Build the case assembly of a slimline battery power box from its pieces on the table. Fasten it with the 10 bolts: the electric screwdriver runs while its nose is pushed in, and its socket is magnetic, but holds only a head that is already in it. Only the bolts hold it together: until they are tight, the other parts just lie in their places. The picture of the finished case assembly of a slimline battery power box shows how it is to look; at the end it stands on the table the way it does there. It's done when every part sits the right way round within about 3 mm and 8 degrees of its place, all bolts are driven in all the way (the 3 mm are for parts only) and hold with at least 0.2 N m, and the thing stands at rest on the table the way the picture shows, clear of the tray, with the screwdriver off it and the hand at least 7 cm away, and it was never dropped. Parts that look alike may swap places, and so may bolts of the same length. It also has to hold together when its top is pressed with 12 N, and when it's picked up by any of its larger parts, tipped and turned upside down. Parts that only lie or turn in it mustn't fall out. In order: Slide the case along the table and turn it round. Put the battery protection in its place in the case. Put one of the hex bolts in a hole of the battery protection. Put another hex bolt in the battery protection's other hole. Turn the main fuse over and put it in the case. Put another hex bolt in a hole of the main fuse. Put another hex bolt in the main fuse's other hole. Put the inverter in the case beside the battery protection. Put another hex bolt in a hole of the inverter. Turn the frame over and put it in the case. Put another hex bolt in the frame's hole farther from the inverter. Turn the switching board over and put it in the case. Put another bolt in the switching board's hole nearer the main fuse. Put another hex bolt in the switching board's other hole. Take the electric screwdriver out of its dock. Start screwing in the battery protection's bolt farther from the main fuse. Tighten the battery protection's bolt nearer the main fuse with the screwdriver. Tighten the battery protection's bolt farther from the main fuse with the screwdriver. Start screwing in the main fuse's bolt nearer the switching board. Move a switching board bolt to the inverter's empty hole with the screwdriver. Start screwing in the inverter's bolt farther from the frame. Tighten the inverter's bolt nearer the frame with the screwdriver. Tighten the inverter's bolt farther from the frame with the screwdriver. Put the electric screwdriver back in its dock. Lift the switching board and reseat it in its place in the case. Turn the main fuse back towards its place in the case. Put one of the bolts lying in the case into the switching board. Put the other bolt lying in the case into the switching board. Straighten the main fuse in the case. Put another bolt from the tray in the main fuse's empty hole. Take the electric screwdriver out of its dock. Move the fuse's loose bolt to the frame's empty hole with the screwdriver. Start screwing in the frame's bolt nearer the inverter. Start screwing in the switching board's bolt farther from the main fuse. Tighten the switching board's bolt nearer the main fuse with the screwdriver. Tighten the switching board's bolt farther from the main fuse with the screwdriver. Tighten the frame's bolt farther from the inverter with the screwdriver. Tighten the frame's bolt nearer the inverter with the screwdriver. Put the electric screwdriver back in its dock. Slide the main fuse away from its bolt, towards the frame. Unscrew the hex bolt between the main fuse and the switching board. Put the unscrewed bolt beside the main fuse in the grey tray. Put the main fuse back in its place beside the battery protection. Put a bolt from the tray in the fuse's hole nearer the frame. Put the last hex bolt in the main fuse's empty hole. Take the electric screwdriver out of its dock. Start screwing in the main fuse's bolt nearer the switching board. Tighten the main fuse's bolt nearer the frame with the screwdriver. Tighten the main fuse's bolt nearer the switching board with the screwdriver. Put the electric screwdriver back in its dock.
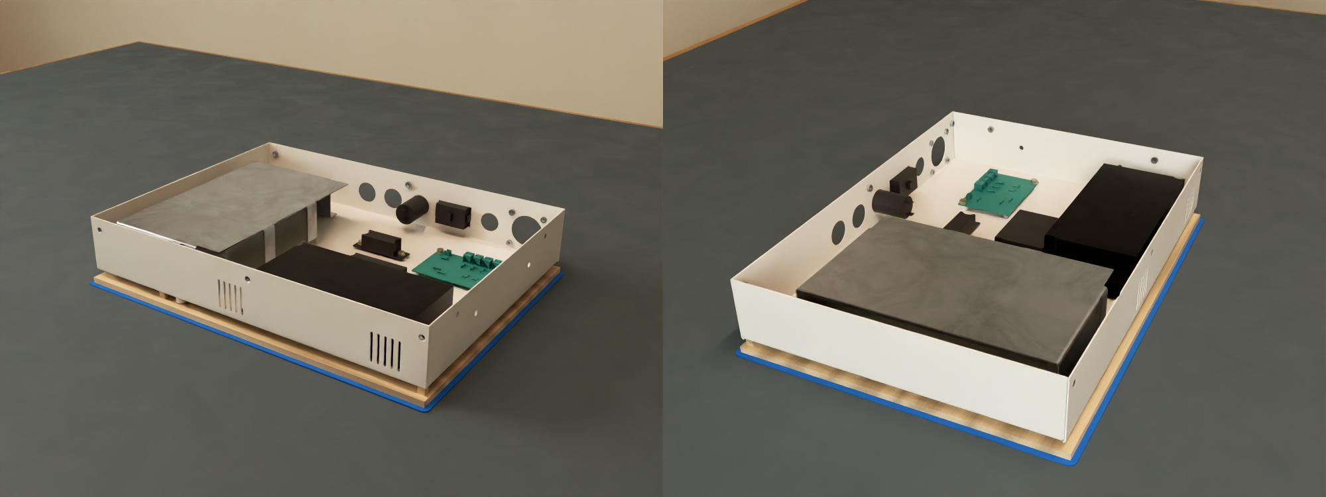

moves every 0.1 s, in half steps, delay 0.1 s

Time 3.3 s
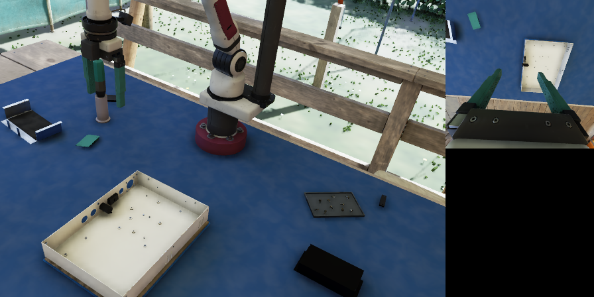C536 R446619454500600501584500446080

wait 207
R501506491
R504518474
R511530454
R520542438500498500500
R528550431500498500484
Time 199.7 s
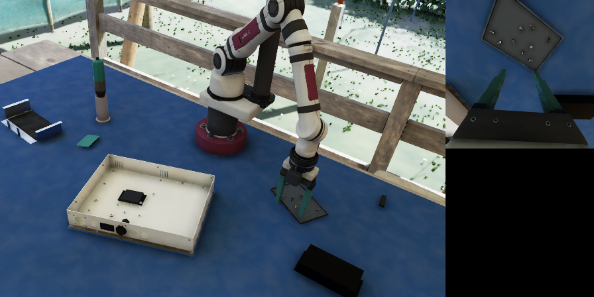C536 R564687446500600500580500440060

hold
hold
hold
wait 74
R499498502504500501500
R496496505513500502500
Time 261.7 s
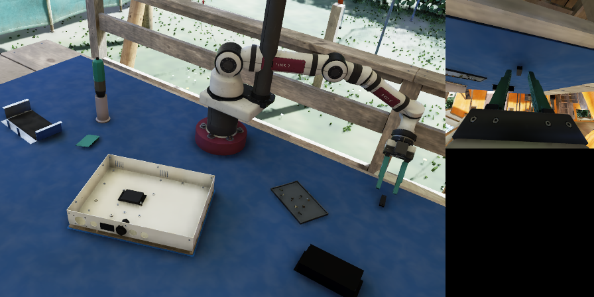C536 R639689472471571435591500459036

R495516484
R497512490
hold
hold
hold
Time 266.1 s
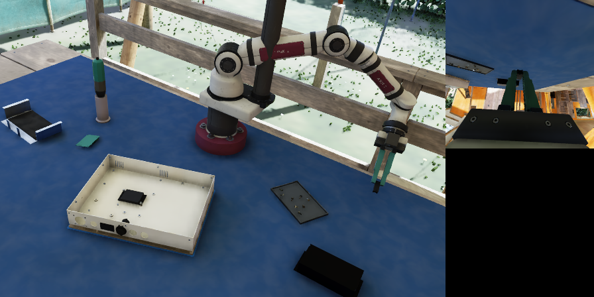C536 R628679470472570435591499460012

R427476511500502503500
R416480513504504505500
R405488515510508510500
R397498516518512516500
R396510521527516524500
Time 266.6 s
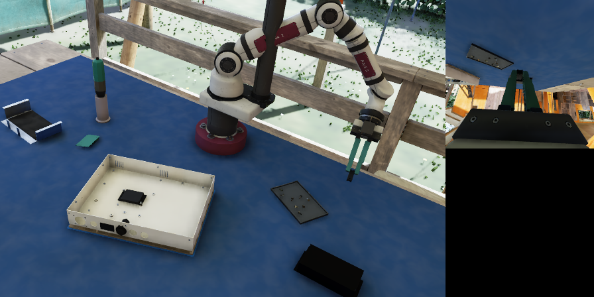C536 R607673473469572437591503458012

R397524529538520530500
R403532535545522530500
R414530544552524528500
R427526553558524522500
R439522560560522516500
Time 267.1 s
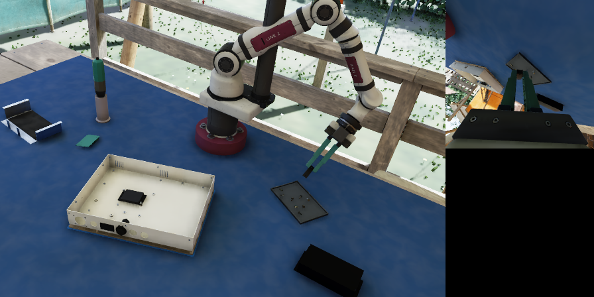C536 R580679481443577471578539451012

R453516565560522509500
R466510567560524502500
R481506567561524495500
R495500565560524489500
R506496559559524484500
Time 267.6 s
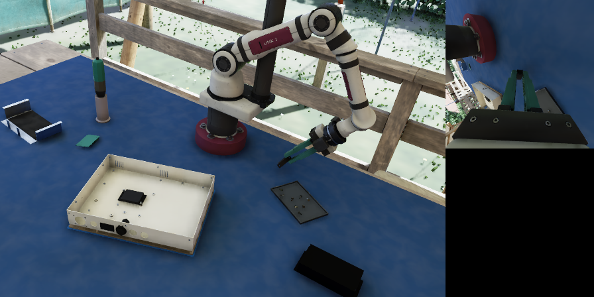C536 R568683498438574526566567467012

R518492553556526477500
R531486545551528470500
R542482538547528465500
R550480526543530462500
R557478514539532457500
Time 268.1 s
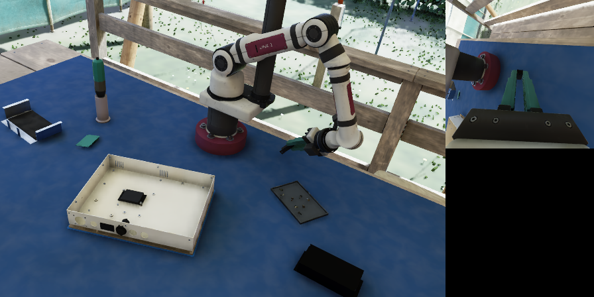C536 R574680512465561571576563484012

R562476503534532453500
R566476494528534451500
R569474481521536451500
R568474468516538450500
R567476452512540449500
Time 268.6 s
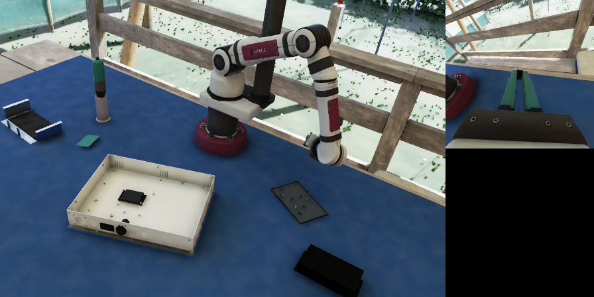C536 R590674512511542590590533473012

R567482435505538452500
R565492421501532461500
R561506416500524473500
R554518418499516484500
R547526428500508493500
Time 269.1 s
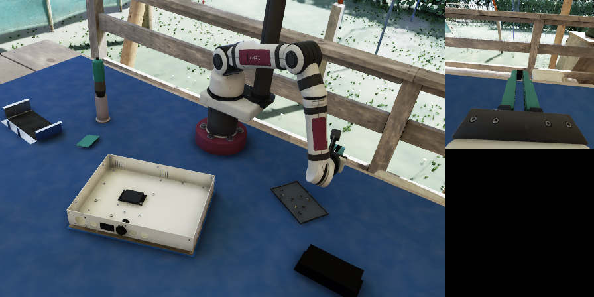C536 R607670495549525584586503449012

R540530438
R536530444498504499500
R533528447
R529528454
R523524462
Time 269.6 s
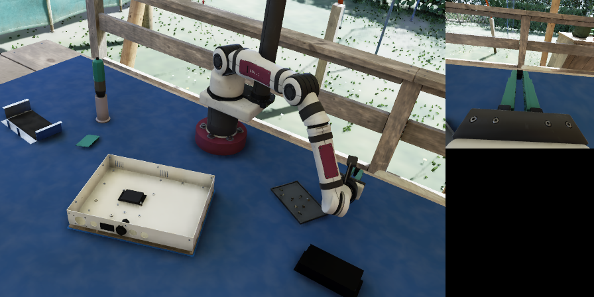C536 R617678479551524582585500447012

R518520469
R515518476
R512516484
R507516490
R502518494
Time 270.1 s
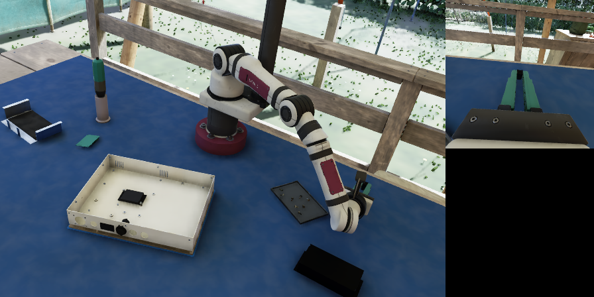C536 R622683472552524582584500446012

R500518497
R501510498499500502500
hold
hold
hold
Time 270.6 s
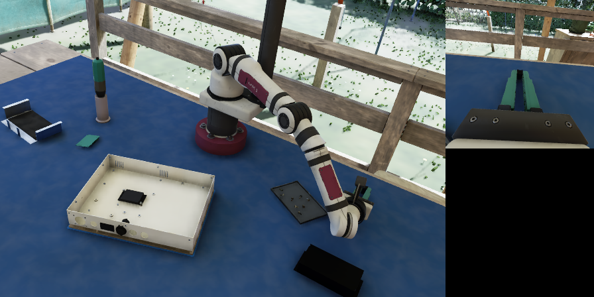C536 R622685471552524582584501446012

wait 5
R498506499497500500508
R496512495493502503500
R494516491488502506500
R496512492483500510508
R496508495482498511500
R498504496483500513500
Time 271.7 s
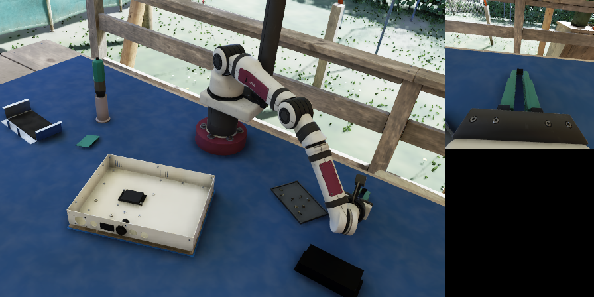C536 R621687469552533579584499445013

R498504496483500510500
R498504496482500511500
R498504496482500511500
R498502496482498511500
R498502496483498513500
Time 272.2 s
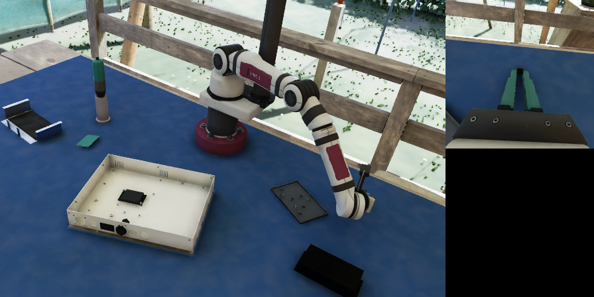C536 R621688468548550572584499445013

R498502496485500511500
R496502495483500510500
R496502495482500511500
R497504498483500513500
R497504498485500511500
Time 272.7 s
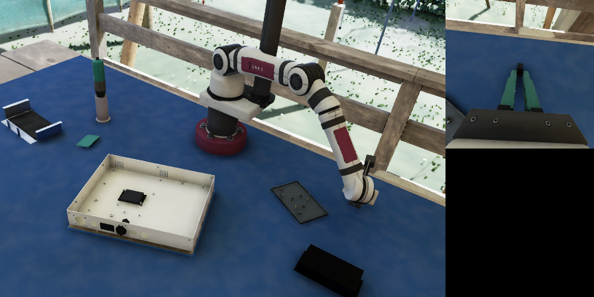C536 R620689467541565563584499446013

R498502496483500510500
R498502496482498511500
R498502496483498513500
R497504498485500511500
R498504499483500510500
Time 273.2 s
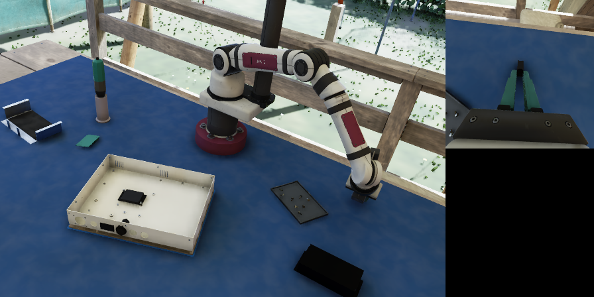C536 R619690466534578553584499446013

R497502498482500511500
R498502496483500513500
R500504497483500513500
R500504497483500510500
R500504500483500510500
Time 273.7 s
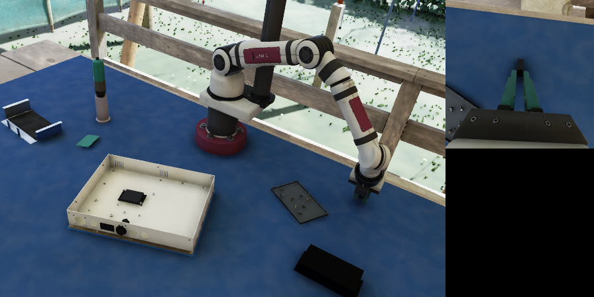C536 R619690465526589539584499446013

R500504500485500511500
R500504500485500511500
R498504499482500511500
R498504499482500511500
R498504499485500511500
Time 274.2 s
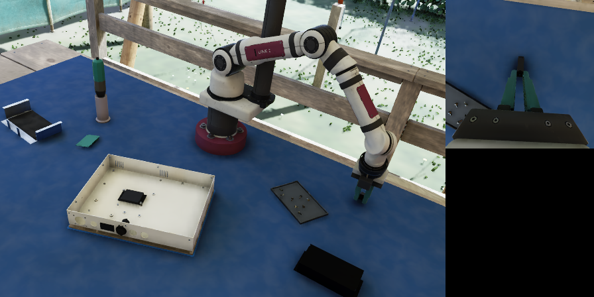C536 R619691464517596524585499447013

R498506499485500511500
R498506499485500511500
R498504499485500511500
R498504499483500510500
R497506500483500510500
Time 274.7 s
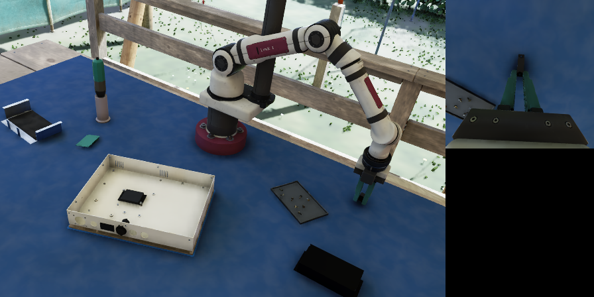C536 R618692464507599509585499447013

R499506502485500511500
R500510500489500509500
R500512500494500505500
hold
R500504500
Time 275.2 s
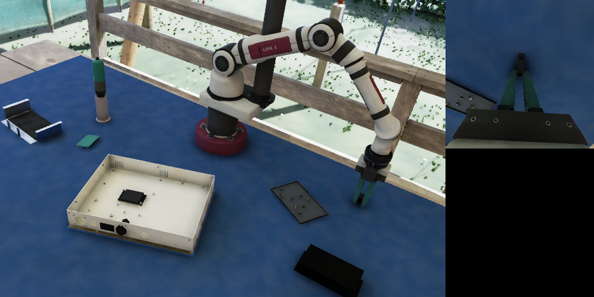C536 R618693464500600498585499447013

hold
hold
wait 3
R500502500500500500515
R500502500500500500511
hold
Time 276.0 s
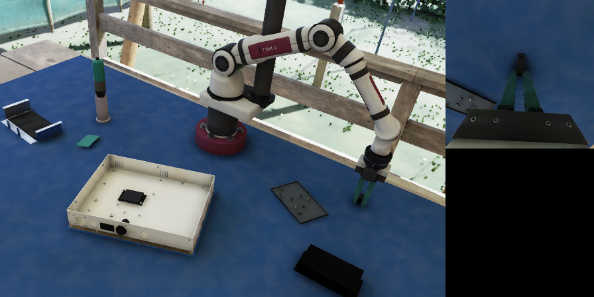C536 R618694464500600499585499447013

hold
hold
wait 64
R500498500
R499486502
R501474506
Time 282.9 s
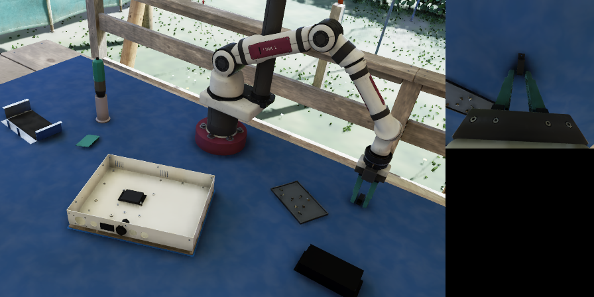C536 R618693464500600499585499447024

R508470513
R514474518500500500512
R513488517
R509502511
hold
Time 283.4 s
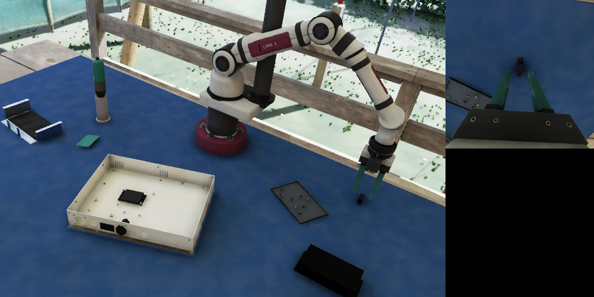C536 R620688467500600498585499447036

hold
hold
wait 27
R499504502
R500516503
R502524504502500501500
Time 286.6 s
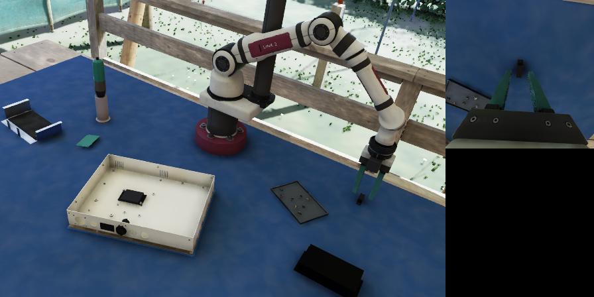C536 R621689468500600499585499447036

R500522503
R500516500
R500510500
hold
R500500500
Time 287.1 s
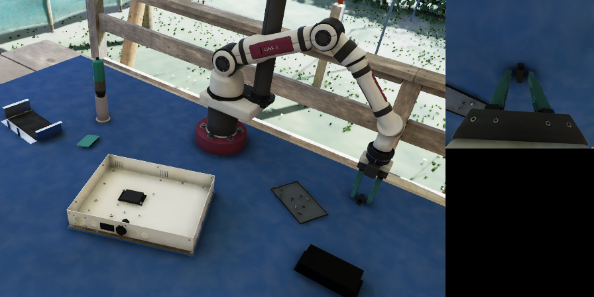C536 R621694468500600499585500447036

R500498500501500498464
hold
hold
hold
hold
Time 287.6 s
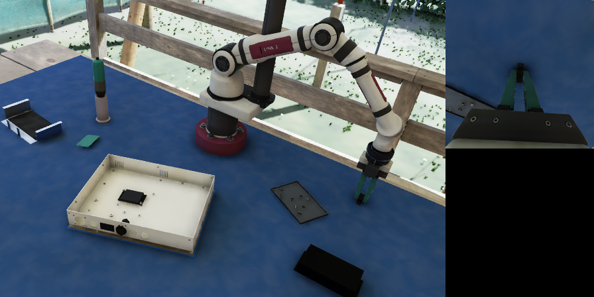C536 R621693468500600500585500447012

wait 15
R500496500
R500476500
R500454497
R491440486499502502500
R480438470499506502500
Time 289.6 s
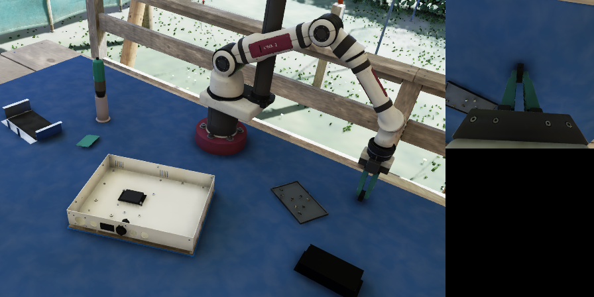C536 R621688468501600500585499447012

R460450449502512501500
R446466431502518501500
R435482423499520502500
R429492424499518502500
R425496426499520502500
